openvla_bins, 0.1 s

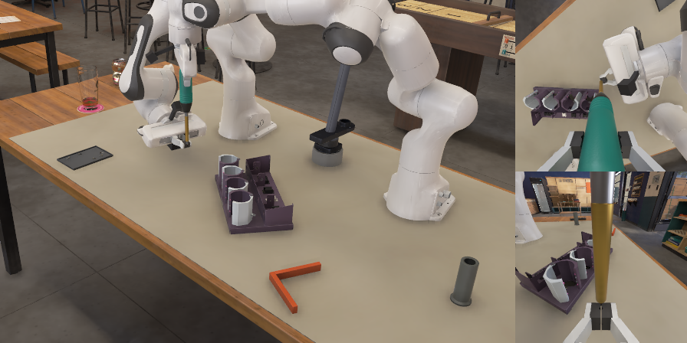R -216 -83 1809, 57 58 -59, -81 24 -54, 1. L -202 -261 1707, -4 89 45, -23 -45 86, 36. Camera 888, 4 -89 -46

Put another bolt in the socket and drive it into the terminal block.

128 128 128 128 128 128 1 128 128 128 129 109 120 84
